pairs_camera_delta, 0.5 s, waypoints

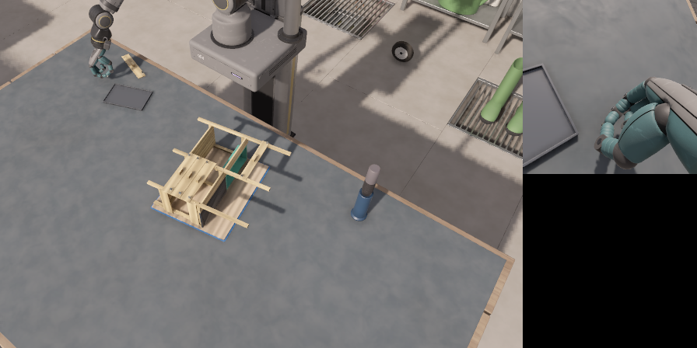R -548 -350 1628, 39 64 66, -91 35 21, 0, tips 15 34 89, 16 45 91, 5 37 55. Base. Camera 1138, 1 -59 -81

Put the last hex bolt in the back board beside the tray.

position x=-14 y=-51 z=+43 rotation rx=-1.7 ry=-27.5 rz=-22.9 thumb thumb_x=+0 thumb_y=+1 thumb_z=+0 index index_x=+0 index_y=-1 index_z=-2 middle middle_x=+0 middle_y=+0 middle_z=+0
